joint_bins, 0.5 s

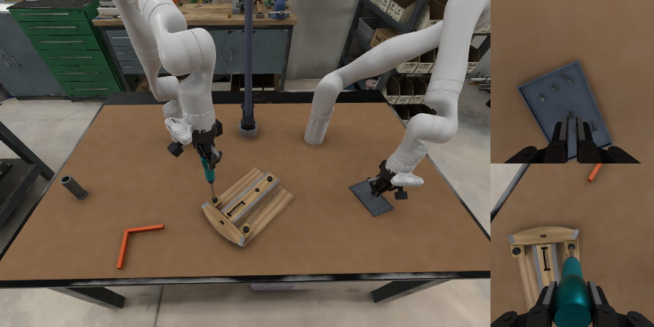R joints 14 20 -19 89 7 73 -83, 442 -136 282, -1 -1 -100, -77 -64 1, 34. L joints -55 43 -48 114 45 44 163, 424 479 69, 0 -1 -100, -5 -100 1, 8. Camera 879 -33 772, -65 1 -76, 2 100 0

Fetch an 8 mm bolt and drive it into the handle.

128 128 128 128 128 128 128 0 130 132 133 130 134 123 125 27
